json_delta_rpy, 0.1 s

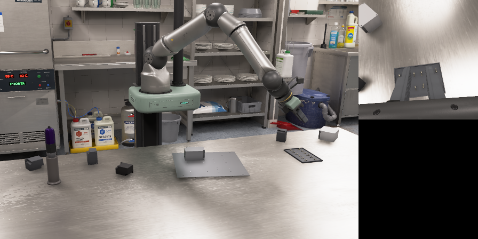R 539 496 170, 8 68 -73, 99 -11 1, 22. Base. Camera 1759 -452 595, -91 30 -29, 31 95 2

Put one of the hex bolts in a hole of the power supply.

{"arm": {"position": {"x": -0.1, "y": -1.6, "z": -21.0}, "rotation": {"roll": 3.0, "pitch": -0.6, "yaw": -0.6}}}
